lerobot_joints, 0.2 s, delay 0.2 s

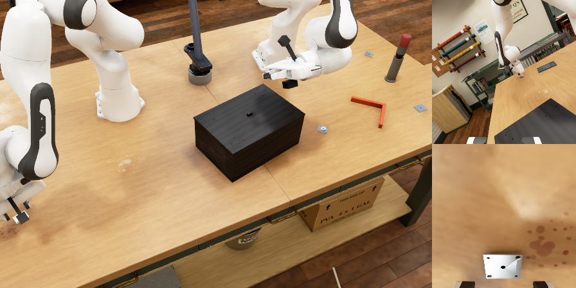R joints -28 33 -18 125 22 26 -82, 418 -772 35, -2 0 -100, 31 -95 0, 50. L joints 31 1 -14 147 104 82 -179, 449 49 289, -1 -100 0, -86 1 -51, 30. Camera 1279 -528 998, -64 30 -71, 43 91 0
{"right_j1.pos": -28.4, "right_j2.pos": 32.8, "right_j3.pos": -18.4, "right_j4.pos": 125.2, "right_j5.pos": 21.5, "right_j6.pos": 25.5, "right_j7.pos": -81.6, "right_grip.pos": 63, "left_j1.pos": 31.1, "left_j2.pos": 1.1, "left_j3.pos": -14.4, "left_j4.pos": 147.1, "left_j5.pos": 104.3, "left_j6.pos": 81.6, "left_j7.pos": -179.4, "left_grip.pos": 37}

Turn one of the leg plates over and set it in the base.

{"right_j1.pos": -38.4, "right_j2.pos": 33.9, "right_j3.pos": -8.8, "right_j4.pos": 125.4, "right_j5.pos": 13.7, "right_j6.pos": 21.3, "right_j7.pos": -76.4, "right_grip.pos": 63, "left_j1.pos": 31.1, "left_j2.pos": 1.1, "left_j3.pos": -14.4, "left_j4.pos": 147.1, "left_j5.pos": 104.3, "left_j6.pos": 81.5, "left_j7.pos": -179.4, "left_grip.pos": 37}
